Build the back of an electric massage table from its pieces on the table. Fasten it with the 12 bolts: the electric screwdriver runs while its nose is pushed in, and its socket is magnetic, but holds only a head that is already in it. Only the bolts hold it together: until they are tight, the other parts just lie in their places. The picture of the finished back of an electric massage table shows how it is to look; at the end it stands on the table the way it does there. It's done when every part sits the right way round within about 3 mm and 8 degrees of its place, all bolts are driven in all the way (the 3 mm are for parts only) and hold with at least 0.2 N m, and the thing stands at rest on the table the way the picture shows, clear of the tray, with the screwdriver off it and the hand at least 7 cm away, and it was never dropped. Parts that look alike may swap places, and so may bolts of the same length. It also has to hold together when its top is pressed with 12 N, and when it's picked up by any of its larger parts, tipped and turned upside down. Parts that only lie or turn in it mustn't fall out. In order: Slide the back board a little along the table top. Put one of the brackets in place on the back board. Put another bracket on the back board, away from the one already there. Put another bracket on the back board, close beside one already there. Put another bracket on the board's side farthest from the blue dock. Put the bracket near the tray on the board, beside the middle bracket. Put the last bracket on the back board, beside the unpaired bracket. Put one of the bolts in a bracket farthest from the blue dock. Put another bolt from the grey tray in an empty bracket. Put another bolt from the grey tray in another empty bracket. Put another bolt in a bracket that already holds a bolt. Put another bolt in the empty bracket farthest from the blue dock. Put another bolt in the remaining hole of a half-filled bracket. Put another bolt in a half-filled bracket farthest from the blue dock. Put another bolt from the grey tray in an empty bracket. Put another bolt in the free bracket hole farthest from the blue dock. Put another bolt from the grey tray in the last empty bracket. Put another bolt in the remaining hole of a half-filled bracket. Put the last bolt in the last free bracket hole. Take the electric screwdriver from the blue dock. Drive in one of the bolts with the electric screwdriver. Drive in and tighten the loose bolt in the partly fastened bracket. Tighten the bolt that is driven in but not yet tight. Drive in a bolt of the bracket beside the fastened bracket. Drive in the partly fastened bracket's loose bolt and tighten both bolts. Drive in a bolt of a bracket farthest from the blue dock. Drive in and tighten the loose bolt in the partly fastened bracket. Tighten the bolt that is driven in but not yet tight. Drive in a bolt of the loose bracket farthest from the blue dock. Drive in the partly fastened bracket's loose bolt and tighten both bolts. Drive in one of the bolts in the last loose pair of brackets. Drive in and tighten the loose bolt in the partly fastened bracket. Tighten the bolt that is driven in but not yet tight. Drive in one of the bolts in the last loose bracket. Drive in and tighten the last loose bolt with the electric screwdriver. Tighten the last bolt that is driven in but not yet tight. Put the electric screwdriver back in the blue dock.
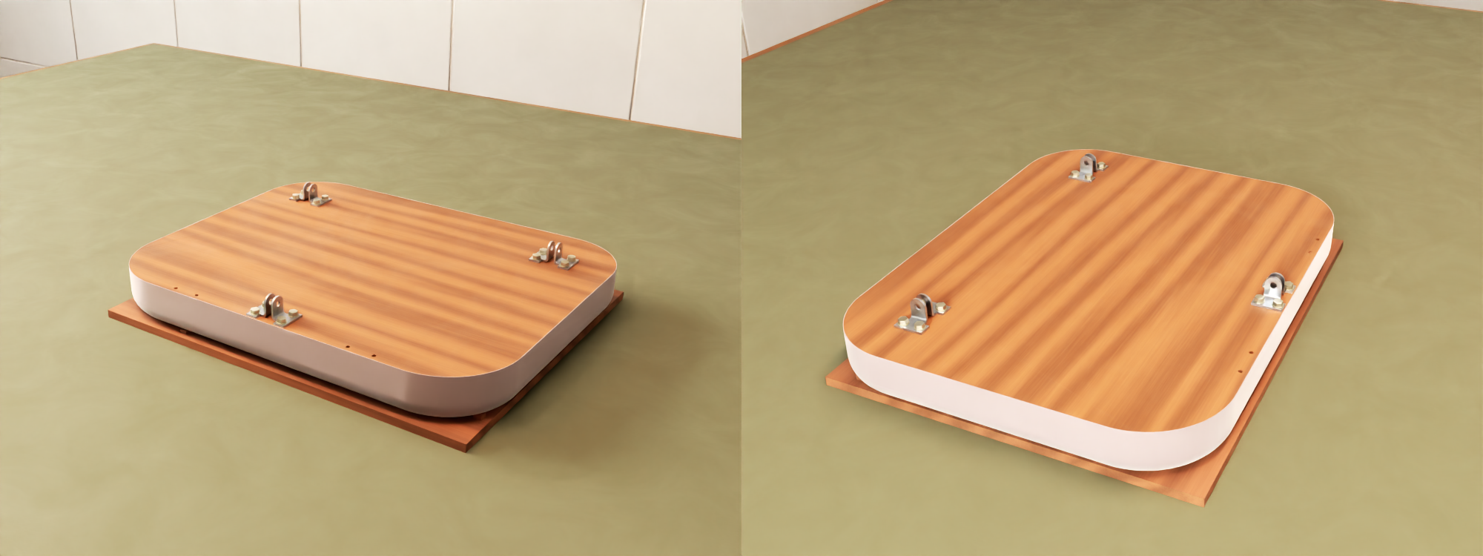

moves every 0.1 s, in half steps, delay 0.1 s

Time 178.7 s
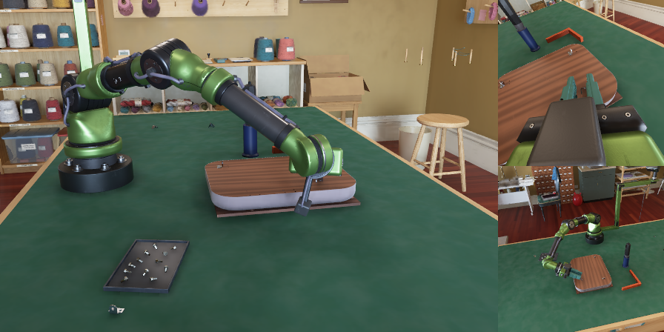C518 R536573476521537590597500477022e463518459

R501512501
R501514501
R501512499
R501512499
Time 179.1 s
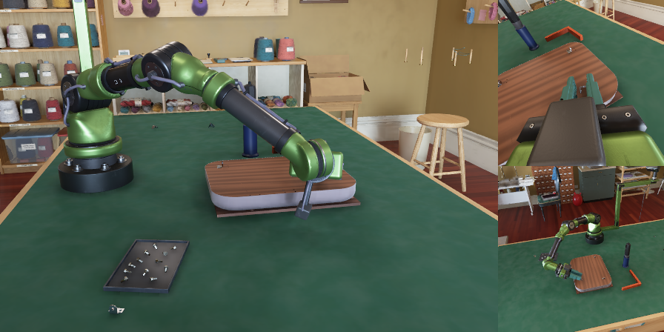C518 R536575476521537590597500477022e464520459

R500512500
R499510501
R499508501
R500508500
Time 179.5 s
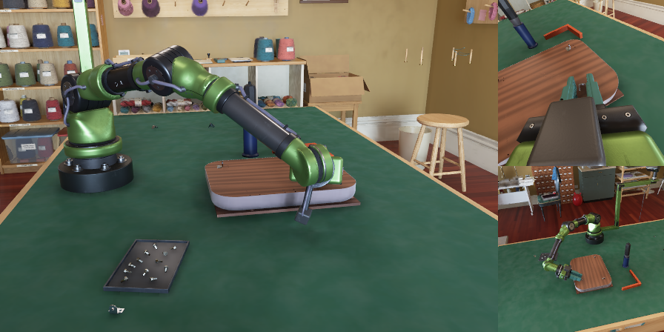C518 R536577476521537590597500477022e464521459

R500508500
hold
R500502500
R500502500
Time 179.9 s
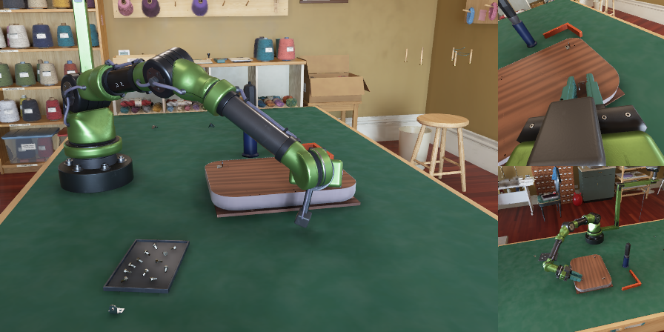C518 R536579476521537590597500477022e464522459

hold
R500502500
hold
R500500500500500500494
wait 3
